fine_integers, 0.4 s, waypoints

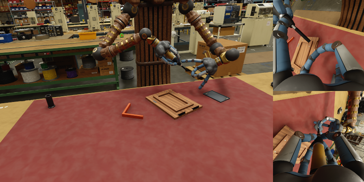R 511 -1 242, 19 72 -66, 80 28 53, 24, tips 0 -21 178, 23 1 178, 0 22 178, -21 2 179. L 541 112 134, -38 -74 -55, -91 39 10, 0, tips 0 8 163, 124 0 173, 0 -7 163, -126 0 173. Base. Camera 1594 -455 589, -89 13 -44, 17 98 -5
51079,-64,24163,-13357,-23281,-11622,2414,0,-2140,17754,2268,97,17799,-28,2235,17774,-2145,154,17852,54132,11163,13392,12622,-18070,5579,0,0,755,16265,12356,0,17339,40,-709,16271,-12571,26,17261,0,0,0

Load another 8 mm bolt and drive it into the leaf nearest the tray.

50967,9,24270,-13468,-23243,-11640,929,-200,571,15941,-1115,120,15604,-125,-1650,14884,1455,153,15356,54004,11073,13364,14558,-17726,8440,0,0,454,15967,12348,0,17346,113,-409,16072,-12600,25,17246,6,-6,1
